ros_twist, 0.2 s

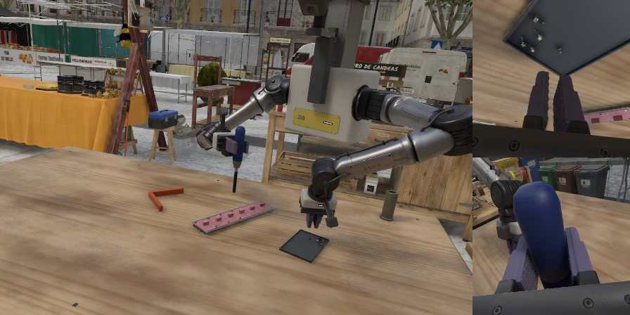R 497 -9 238, 26 96 1, 96 -26 1, 31. L 412 236 59, -22 -20 -95, 69 -72 -1, 10. Base. Camera 1240 689 501, -69 -66 -28, -71 70 9

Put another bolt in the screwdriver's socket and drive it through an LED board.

right_twist: {linear: {x: 0.000, y: 0.000, z: 0.000}, angular: {x: 0.00, y: 0.00, z: 0.00}}
right_gripper: {position: 0.000}
left_twist: {linear: {x: 0.038, y: 0.011, z: 0.014}, angular: {x: -0.05, y: 0.00, z: 1.40}}
left_gripper: {position: 0.010}
cmd_vel: {linear: {x: 0.000, y: 0.000}, angular: {z: 0.00}}
